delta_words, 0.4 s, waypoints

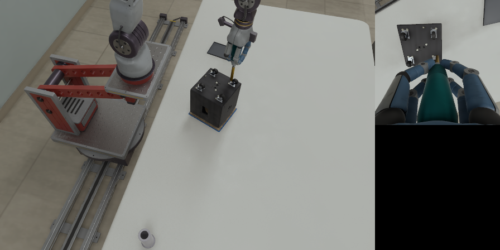R 177 703 744, -1 100 1, 59 -1 81, 9, tips 20 -12 145, 18 13 146, -18 6 143, -18 -6 143. Base. Camera 1001, 0 84 54, 100 0 0

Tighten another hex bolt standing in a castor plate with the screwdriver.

R down 4 tipaway 0 close 9t498512494i500481491m500488493r500513493 B500500500
